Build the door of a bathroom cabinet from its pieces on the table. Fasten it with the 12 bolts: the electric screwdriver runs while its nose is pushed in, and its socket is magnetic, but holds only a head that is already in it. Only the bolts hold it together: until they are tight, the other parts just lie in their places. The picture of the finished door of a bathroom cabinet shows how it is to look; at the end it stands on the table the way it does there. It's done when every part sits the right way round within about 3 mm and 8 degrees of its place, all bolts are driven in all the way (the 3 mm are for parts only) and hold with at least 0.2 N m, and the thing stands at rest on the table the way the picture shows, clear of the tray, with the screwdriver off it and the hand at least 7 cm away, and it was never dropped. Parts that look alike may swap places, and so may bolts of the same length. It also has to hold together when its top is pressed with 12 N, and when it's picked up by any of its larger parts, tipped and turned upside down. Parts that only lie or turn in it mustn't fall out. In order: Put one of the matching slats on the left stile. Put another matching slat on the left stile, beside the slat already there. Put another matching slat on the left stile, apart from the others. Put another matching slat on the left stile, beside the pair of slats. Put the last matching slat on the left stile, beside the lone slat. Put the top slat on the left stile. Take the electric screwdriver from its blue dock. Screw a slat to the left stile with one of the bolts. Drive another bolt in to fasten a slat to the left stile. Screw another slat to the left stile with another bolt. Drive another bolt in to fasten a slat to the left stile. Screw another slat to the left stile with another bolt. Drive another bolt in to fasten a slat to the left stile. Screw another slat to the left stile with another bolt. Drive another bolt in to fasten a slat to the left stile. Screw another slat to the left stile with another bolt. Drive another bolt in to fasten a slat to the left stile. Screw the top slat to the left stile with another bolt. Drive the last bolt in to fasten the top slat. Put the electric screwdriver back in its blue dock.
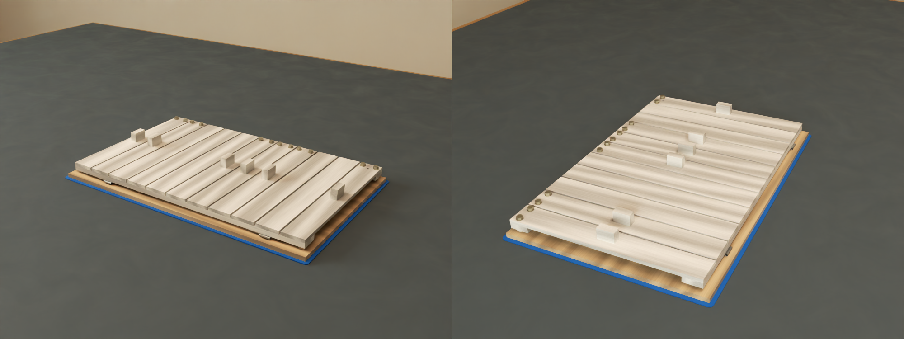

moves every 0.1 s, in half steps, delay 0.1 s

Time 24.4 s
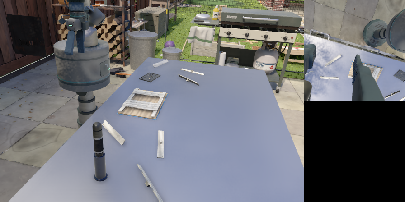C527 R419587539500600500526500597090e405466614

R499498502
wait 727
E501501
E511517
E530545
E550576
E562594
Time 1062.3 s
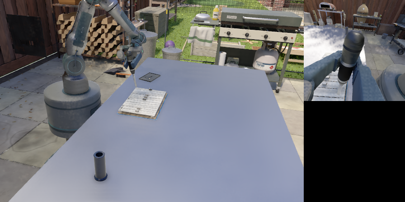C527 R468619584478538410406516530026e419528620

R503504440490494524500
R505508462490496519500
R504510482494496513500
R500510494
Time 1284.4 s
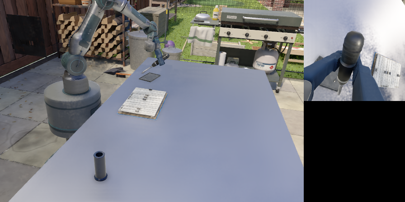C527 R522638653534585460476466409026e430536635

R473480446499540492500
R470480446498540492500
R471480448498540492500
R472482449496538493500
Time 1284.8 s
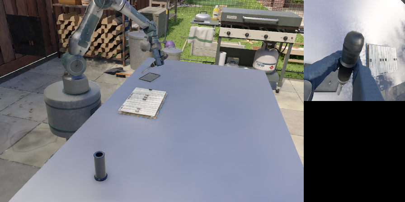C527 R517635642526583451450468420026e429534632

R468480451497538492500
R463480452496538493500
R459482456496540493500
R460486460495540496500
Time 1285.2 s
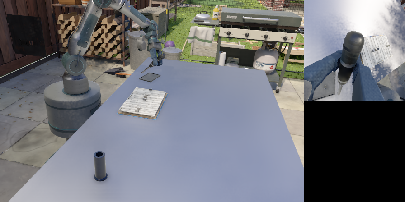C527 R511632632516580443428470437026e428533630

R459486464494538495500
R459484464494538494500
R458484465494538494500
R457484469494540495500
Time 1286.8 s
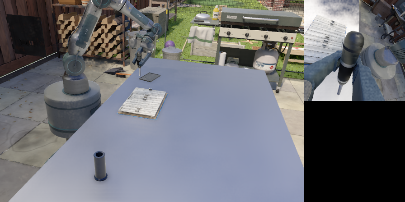C527 R477624614454568442413478543026e429532623

R466490504492538502500
R468490506492538503500
R473492507492538503500
R476492509494540502500
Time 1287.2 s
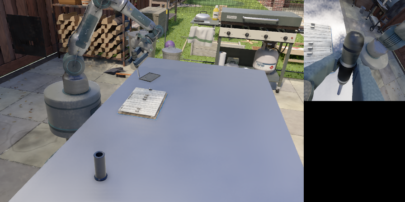C527 R470622615439564453428480567026e431533621

R477492511493540504500
R479492511493538505500
R484492511494538505500
R488490511494538506500
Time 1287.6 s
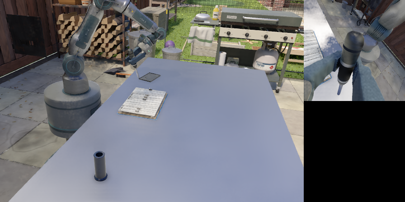C527 R466621618426560469450482585026e434534619

R490492510494540506500
R493494510495538506500
R496494511495538507500
R496494511496538505500
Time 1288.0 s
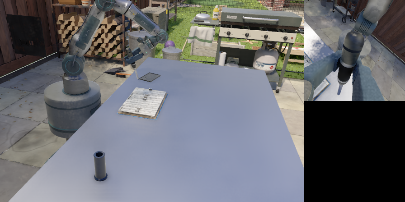C527 R464621620417555489477485596026e437535615

R500494510497540505500
R503494509497540508500
R507494509495538508500
R510494508496538508500
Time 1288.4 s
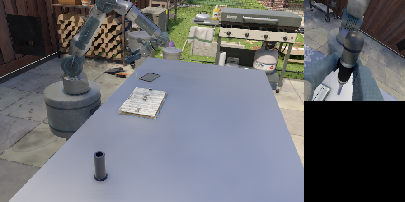C527 R464620622415551511505487599026e439536611

R510494507498538506500
R511496505499540508500
R513494503500540508500
R515494502500538508500
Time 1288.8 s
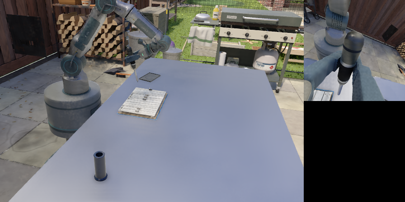C527 R467619624418546533532490594026e441537606

R517494500500538506500
R517496499499538507500
R519496497500538509500
R519496497503538508500
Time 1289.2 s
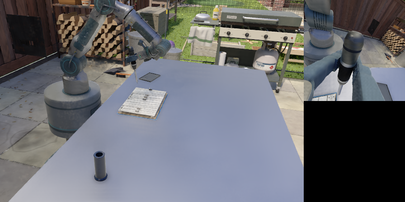C527 R471619624428542555557492582026e440537600

R521498494503540508500
R519498491502540506500
R518498490501538507500
R520498488502538507500
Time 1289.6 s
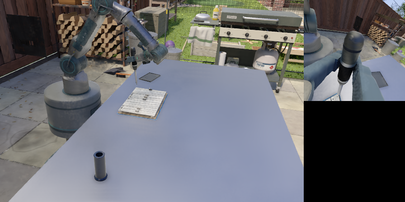C527 R475619623443536574578495562026e439537594

R521500485504538508500
R519502484506540506500
R517502484504538505500
R517502486505538504500
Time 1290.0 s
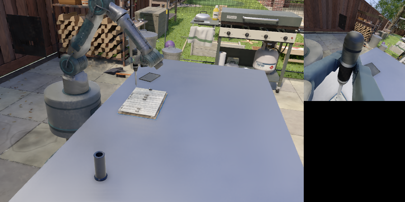C527 R480620620464531588592498538026e436537589

R515504486504534506500
R514506487505528505500
R508506491504520503500
R505508497500512500500
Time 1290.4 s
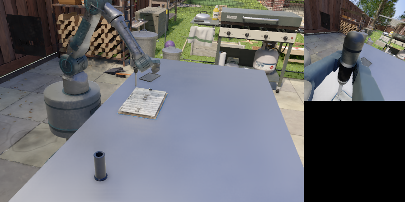C527 R483621617485527595599500515026e433536585

R500506498500506500500
hold
hold
R498496502
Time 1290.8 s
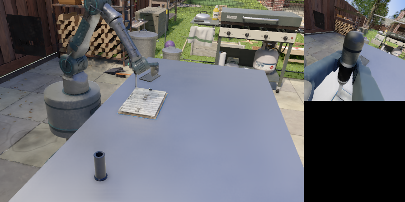C527 R484623616491526596600501509026e433536584

R498496502498500500500
hold
hold
hold
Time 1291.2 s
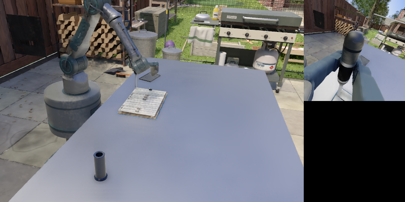C527 R484622616491526596600501509026e432536584

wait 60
R500498502
R502498504
hold
hold
hold
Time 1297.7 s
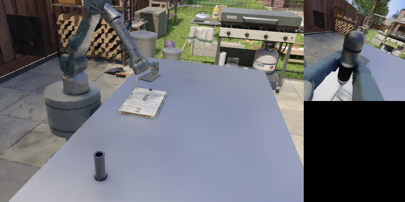C527 R484623617491526596600501509026e433536585

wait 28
R496500502
R496504502
R498504502
hold
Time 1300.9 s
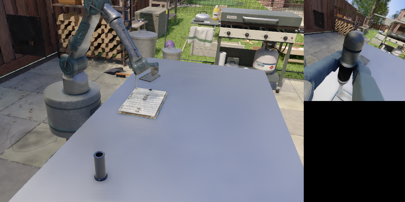C527 R484623617491526596600500509026e433536584

hold
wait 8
R500500500
R498504500
R498506500
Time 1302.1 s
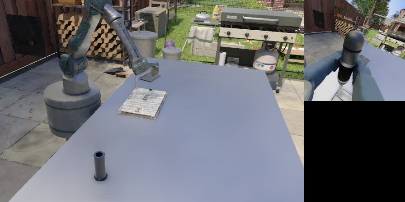C527 R484624617491526596600501509026e433536584

R498506500
R498508500
R496510500
R496508500
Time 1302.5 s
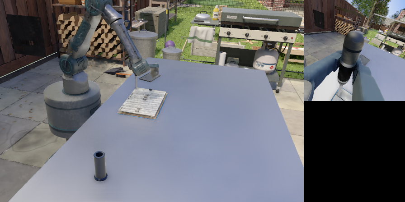C527 R484625617491526596600501509026e434537584

hold
R498506502
hold
hold
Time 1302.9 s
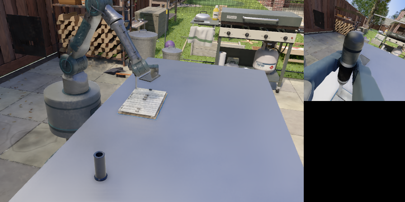C527 R484626617491526596600500509026e435537583

R498506502
hold
hold
hold
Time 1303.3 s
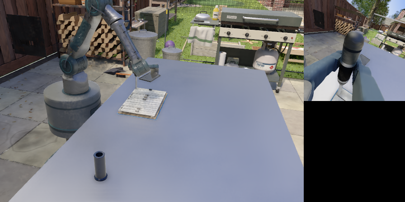C527 R484626617491526596600500509026e435537583

R498506502
hold
hold
hold
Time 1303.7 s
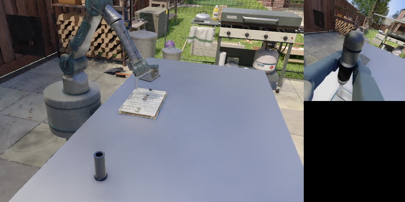C527 R484626617491526596600500509026e435537583

R498506502
hold
hold
hold
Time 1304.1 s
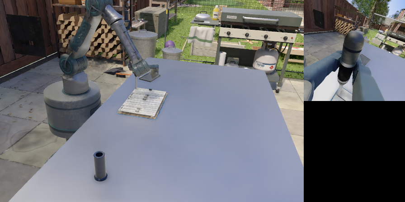C527 R484626617491526596600501509026e435537583

hold
hold
hold
hold
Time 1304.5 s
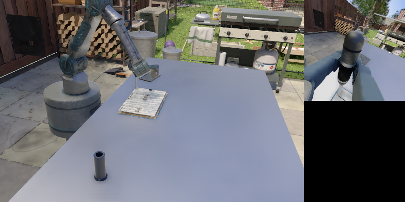C527 R484626617491526596600501509026e435537583

hold
hold
R498504502
hold
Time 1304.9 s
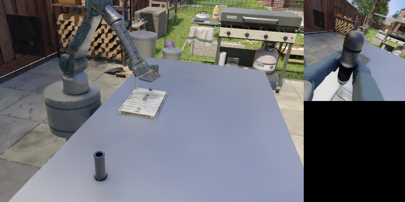C527 R484626617491526596600501509026e435537583

hold
R498506502
hold
hold
